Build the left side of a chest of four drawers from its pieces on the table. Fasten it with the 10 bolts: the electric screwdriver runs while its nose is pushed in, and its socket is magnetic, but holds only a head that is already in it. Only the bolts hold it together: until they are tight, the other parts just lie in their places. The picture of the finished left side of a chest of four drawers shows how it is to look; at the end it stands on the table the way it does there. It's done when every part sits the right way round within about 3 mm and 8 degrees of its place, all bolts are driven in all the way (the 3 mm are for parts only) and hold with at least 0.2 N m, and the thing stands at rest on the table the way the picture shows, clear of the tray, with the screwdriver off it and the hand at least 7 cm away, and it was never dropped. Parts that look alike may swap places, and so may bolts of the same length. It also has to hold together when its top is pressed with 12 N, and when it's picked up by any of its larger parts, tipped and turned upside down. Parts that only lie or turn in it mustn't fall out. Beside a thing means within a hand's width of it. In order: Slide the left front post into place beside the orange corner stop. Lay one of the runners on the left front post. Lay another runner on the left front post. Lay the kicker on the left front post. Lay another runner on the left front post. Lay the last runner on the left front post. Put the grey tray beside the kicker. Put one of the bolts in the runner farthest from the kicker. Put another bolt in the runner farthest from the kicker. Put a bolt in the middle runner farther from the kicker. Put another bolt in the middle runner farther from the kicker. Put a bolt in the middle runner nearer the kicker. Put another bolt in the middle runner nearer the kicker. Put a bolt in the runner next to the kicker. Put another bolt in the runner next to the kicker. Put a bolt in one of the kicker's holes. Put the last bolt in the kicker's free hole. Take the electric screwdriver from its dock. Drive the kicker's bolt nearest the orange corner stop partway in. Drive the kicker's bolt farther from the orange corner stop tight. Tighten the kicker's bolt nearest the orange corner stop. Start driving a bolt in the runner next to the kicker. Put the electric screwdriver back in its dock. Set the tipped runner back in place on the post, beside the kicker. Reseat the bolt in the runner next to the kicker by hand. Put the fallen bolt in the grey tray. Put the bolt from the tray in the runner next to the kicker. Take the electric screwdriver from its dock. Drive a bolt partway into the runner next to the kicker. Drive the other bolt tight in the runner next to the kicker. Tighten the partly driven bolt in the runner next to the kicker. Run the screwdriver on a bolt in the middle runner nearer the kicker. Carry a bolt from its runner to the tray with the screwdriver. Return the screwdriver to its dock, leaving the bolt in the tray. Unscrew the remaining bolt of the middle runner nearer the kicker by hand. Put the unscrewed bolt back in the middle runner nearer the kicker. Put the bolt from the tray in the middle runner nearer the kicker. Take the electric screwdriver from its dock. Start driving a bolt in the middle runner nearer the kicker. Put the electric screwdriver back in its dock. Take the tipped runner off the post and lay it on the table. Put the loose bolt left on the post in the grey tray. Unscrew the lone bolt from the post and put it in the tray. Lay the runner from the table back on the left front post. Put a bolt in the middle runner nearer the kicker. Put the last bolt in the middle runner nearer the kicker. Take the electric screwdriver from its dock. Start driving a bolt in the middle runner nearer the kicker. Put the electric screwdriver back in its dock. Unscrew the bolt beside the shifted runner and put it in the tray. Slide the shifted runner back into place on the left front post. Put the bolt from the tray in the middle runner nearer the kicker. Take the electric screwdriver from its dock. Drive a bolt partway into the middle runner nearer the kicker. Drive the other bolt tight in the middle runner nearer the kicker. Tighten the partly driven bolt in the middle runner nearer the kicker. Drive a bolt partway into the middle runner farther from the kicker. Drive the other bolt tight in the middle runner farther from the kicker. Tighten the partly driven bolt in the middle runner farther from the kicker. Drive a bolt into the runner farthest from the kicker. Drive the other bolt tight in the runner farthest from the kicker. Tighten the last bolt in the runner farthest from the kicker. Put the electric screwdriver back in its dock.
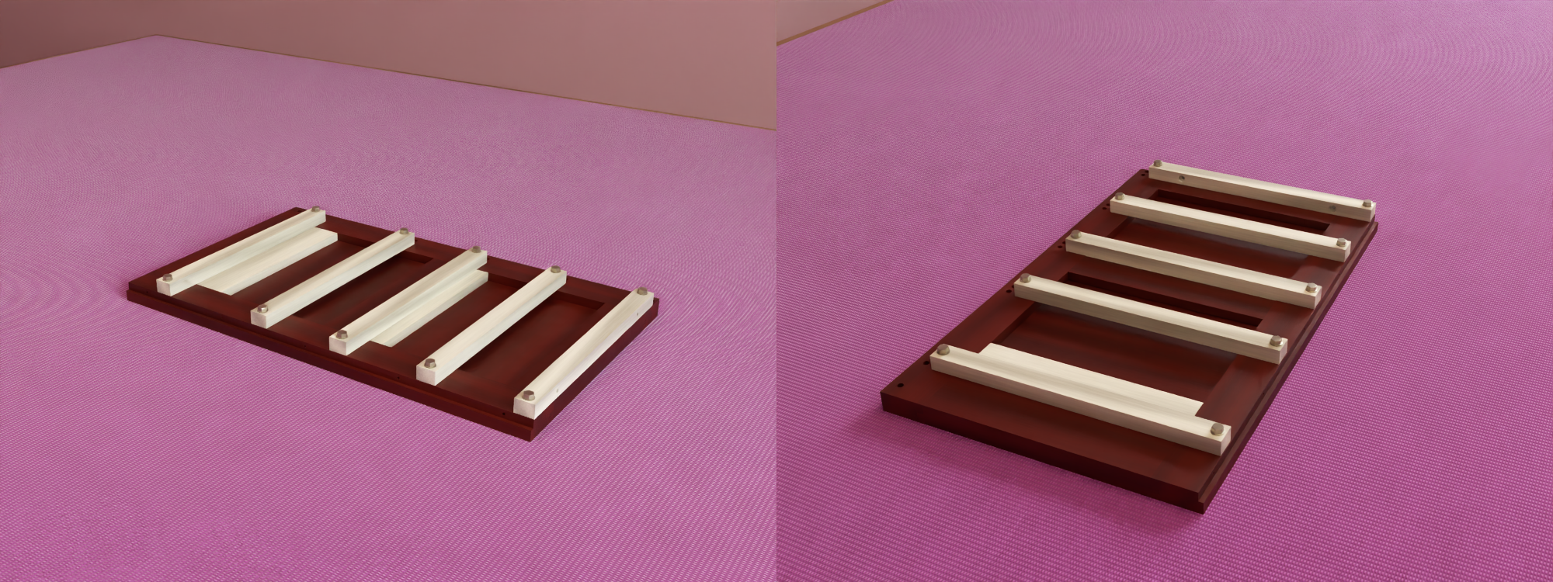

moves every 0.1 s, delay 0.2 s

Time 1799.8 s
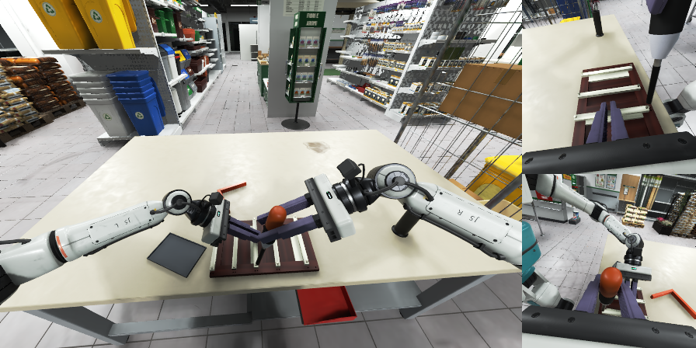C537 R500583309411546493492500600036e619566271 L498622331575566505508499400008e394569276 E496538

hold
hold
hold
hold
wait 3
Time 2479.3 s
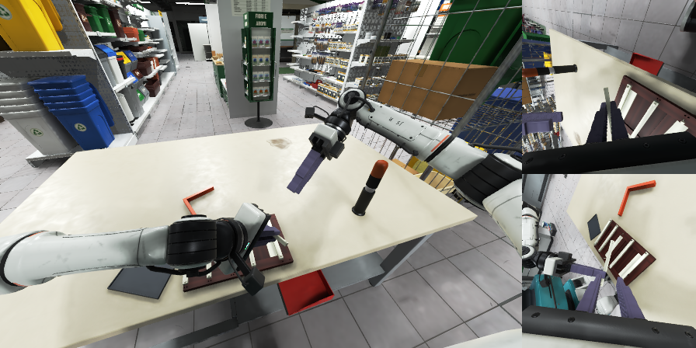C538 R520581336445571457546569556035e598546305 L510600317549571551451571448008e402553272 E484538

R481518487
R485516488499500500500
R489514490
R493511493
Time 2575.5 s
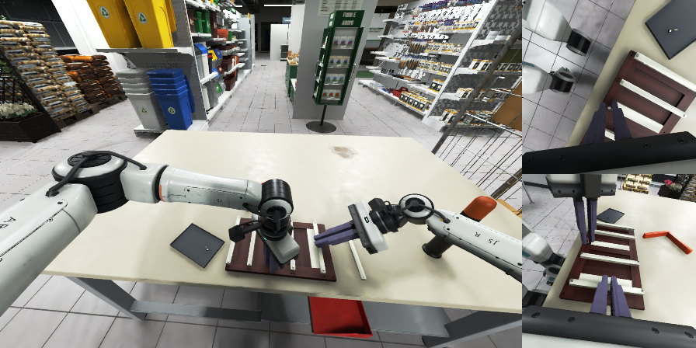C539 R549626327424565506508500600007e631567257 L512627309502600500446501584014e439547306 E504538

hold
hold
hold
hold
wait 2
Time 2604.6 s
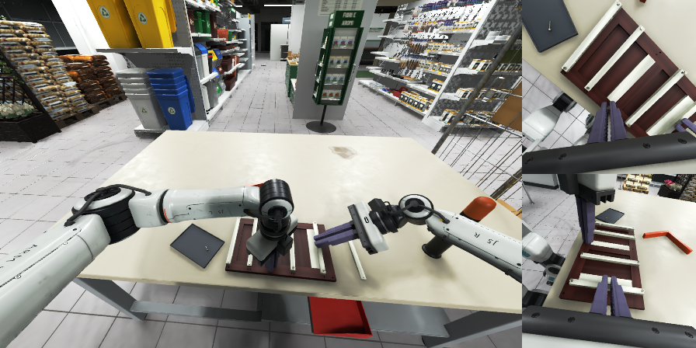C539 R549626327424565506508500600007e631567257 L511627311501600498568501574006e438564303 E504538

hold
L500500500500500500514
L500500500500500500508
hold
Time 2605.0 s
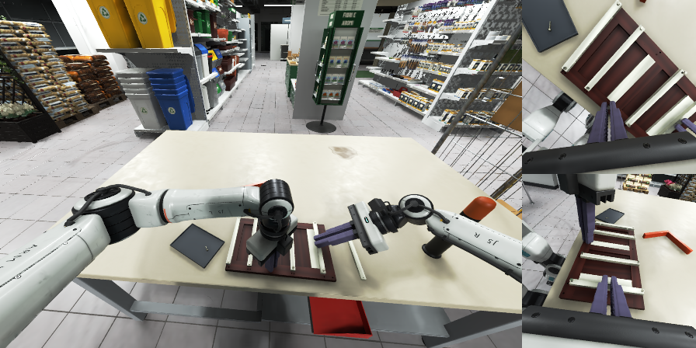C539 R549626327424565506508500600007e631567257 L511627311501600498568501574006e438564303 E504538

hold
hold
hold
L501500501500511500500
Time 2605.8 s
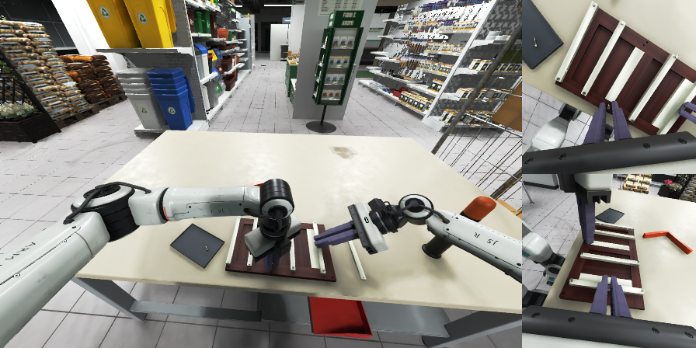C539 R549626327424565506508500600007e631567257 L512627311501600498587500549014e438563303 E504538

L501500500500551500500
L500501500500551500500
L500500500500550500500
L500501500500550500500
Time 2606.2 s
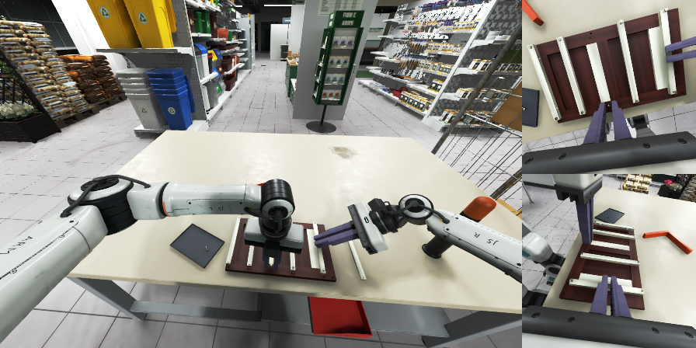C539 R549626327424565506508500600007e631567257 L513627312499600498597500475014e439559304 E504538

L500501501500551500500
L500500501500551500500
L500500500499550500500
L500500500499550500500
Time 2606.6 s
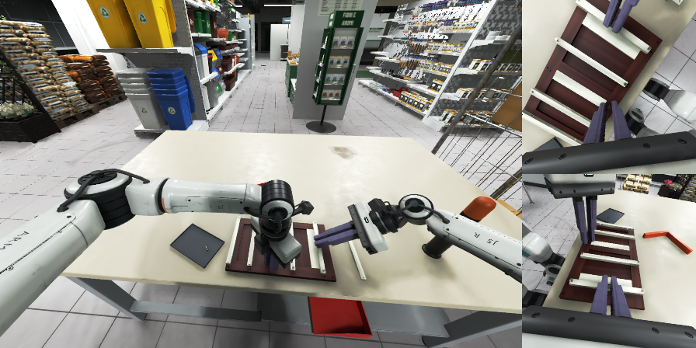C539 R549626327424565506508500600007e631567257 L514627312498600500553501415014e439556305 E504538

L500500501500551500500
L500500500500551500500
L500500500500551500500
L500501501500550500500
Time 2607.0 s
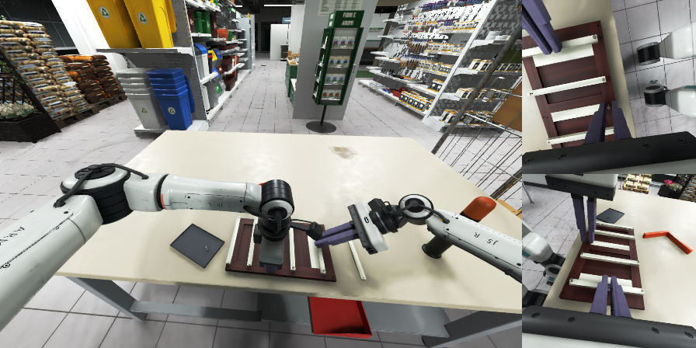C539 R549626327424565506508500600007e631567257 L515627311499600501480500402014e439553305 E504538

L500501501500550500500
L500500501499551500500
L500500500499551500500
L501500500500550500500
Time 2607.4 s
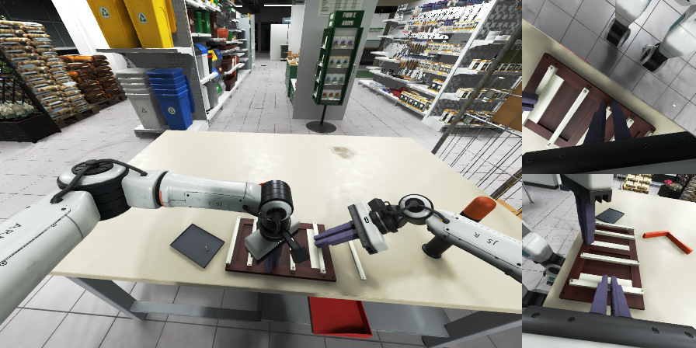C539 R549626327424565506508500600007e631567257 L515627309500600501418501443014e439551306 E504538

L501500500500550500500
L500500500500551500500
L500501501500551500500
L500501501500551500500
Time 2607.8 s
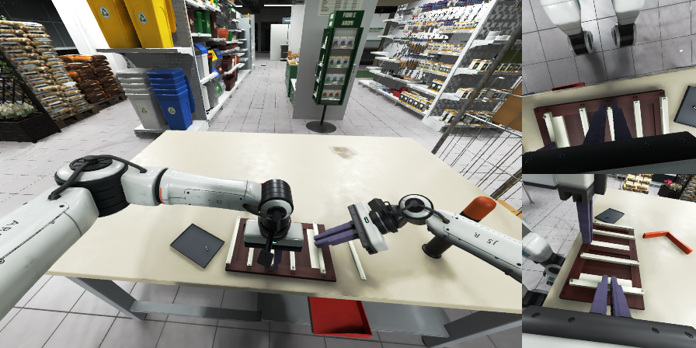C539 R549626327424565506508500600007e631567257 L514627308501600501401501516014e439549306 E504538

L500500501500551500500
L500500500500539500500
L501501500500518500500
hold
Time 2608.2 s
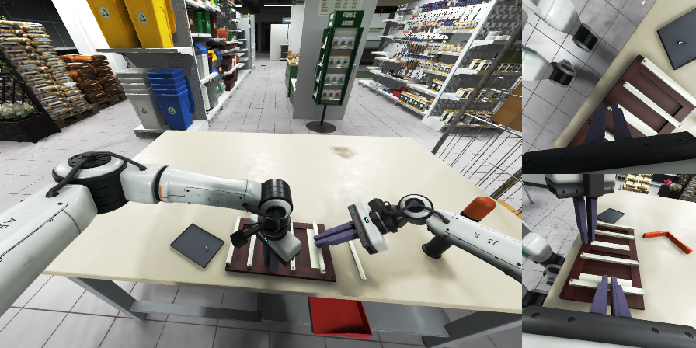C539 R549626327424565506508500600007e631567257 L512627309502600500439501579014e439547306 E504538

hold
L500500501500500500486
hold
hold
hold
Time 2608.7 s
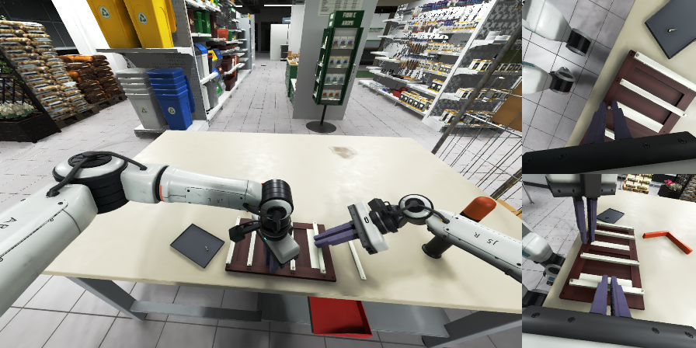C539 R549626327424565506508500600007e631567257 L512627309502600500446501584014e439547306 E504538

L500501500
hold
hold
hold
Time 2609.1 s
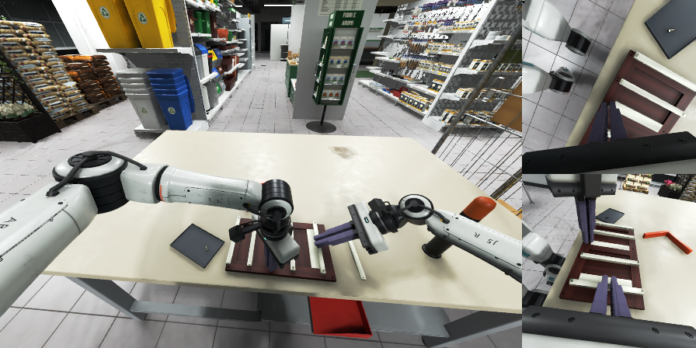C539 R549626327424565506508500600007e631567257 L512627309502600500446501584006e439547306 E504538

hold
hold
hold
hold
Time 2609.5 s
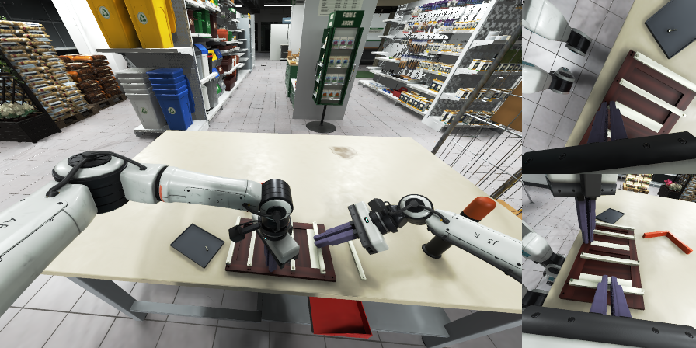C539 R549626327424565506508500600007e631567257 L512627309502600500446501584006e439547306 E504538

hold
hold
hold
hold
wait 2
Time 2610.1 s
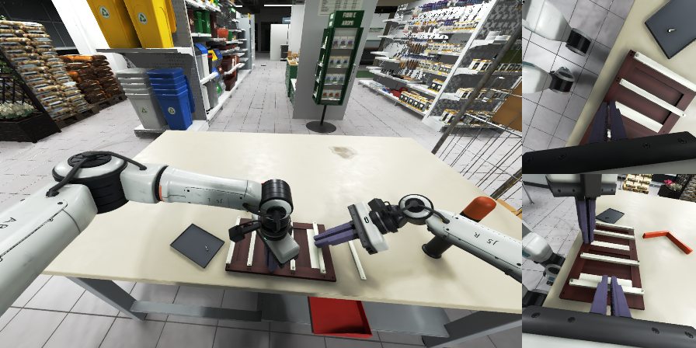C539 R549626327424565506508500600007e631567257 L512627309502600500446501584006e439547306 E504538

hold
L500501500500497501500
L500500500500479501500
L500500500500460500500
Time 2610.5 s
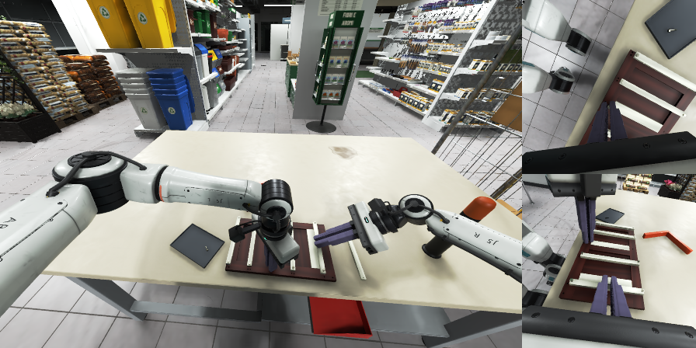C539 R549626327424565506508500600007e631567257 L512627309502600500446501584006e439547306 E504538

L500500500500451499500e498501500
L500500500499449500500
L500500500499449500500
L500500500500450500500
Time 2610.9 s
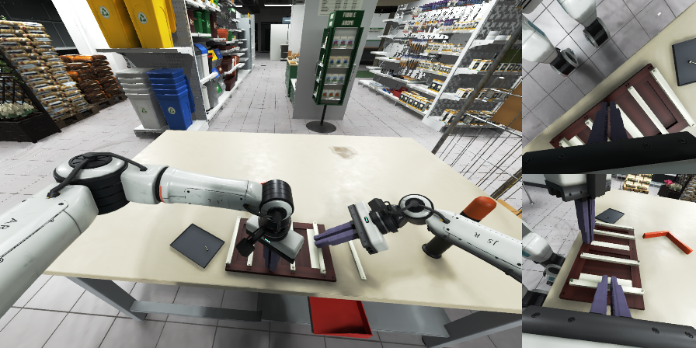C539 R549626327424565506508500600007e631567257 L513627308501600502412500548006e439548306 E504538

L500500500500450500500
L500500500499449500500
L501500500500449499500
L501501500500449499500
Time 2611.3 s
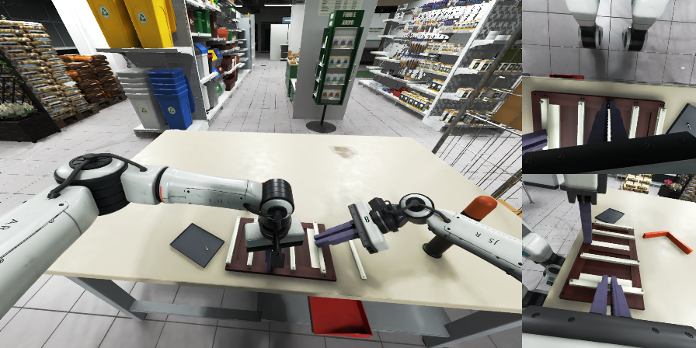C539 R549626327424565506508500600007e631567257 L514626309500600501403500474006e439548306 E504538

L501500500500450500500
L501500500500450500500
L501500500500449500500
L501500500500449499500
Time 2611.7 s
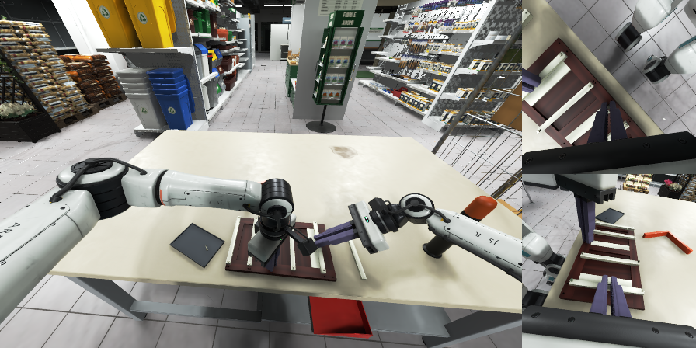C539 R549626327425565506508500600007e631567257 L515626310499600501449500414006e439551306 E504538

L501500500500450499500
L501500500500450499500
L501500501500449500500
L501500501500449500500
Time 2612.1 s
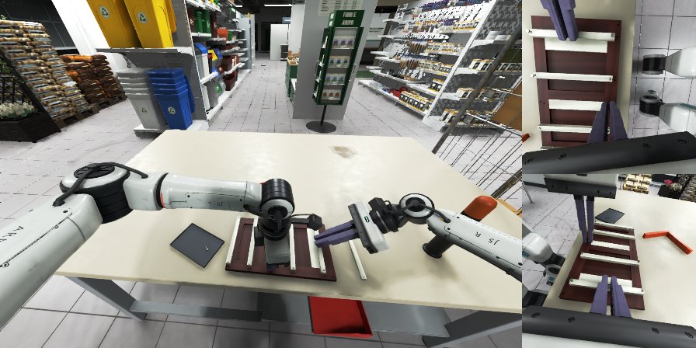C539 R549626327424565506508500600007e631567257 L514626311498600500522500403006e439553305 E504538

L501500501500449500500
L501500501501450499500
L501500501501450499500
L501500501500449500500
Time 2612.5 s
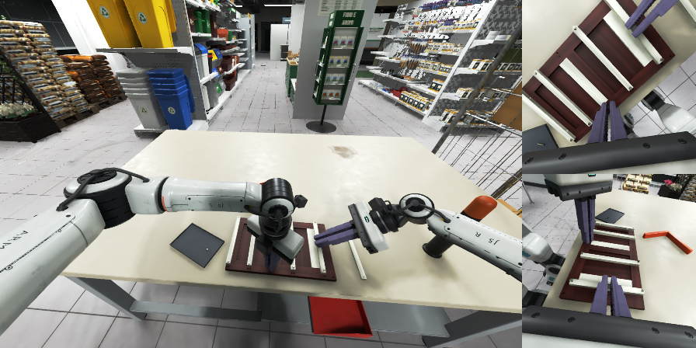C539 R549626327424565506508500600007e631567257 L513626312498600498584500446006e439556305 E504538

L501500501500449500500
L501500501500450500500
L500500501500450500500
L500500501500453500500
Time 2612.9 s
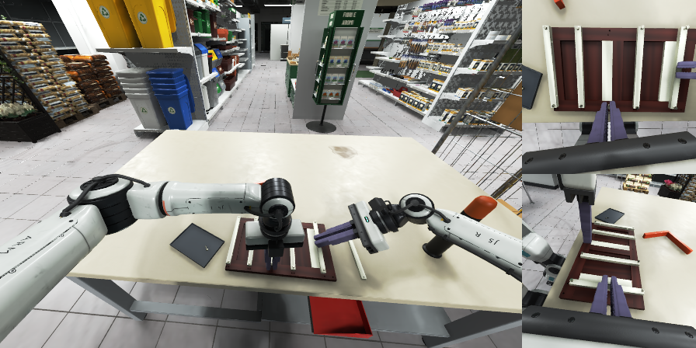C539 R549626327424565506508500600007e631567257 L512626311500600498598501519006e439559304 E504538

L500499501501470500500
hold
hold
hold
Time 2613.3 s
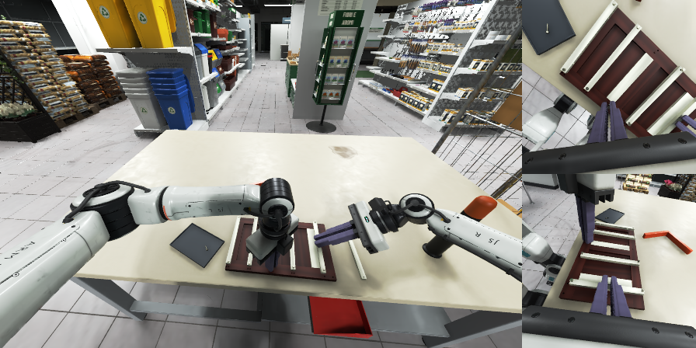C539 R549626327424565506508500600007e631567257 L512626311501600499568500573006e438562303 E504538

L500498501500500500500
hold
hold
L500499500
hold
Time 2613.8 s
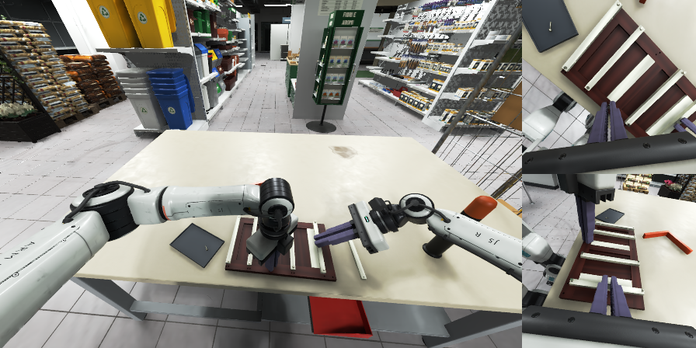C539 R549626327424565506508500600007e631567257 L511626311501600499567500574006e438562303 E504538

hold
hold
hold
hold
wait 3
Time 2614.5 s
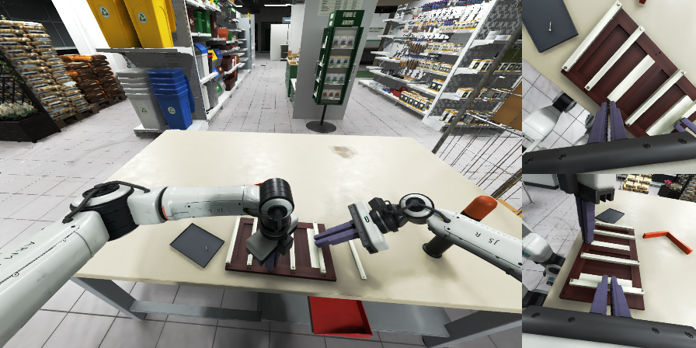C539 R549626327424565506508500600007e631567257 L511626311501600499567500574006e438562303 E504538

hold
hold
hold
hold
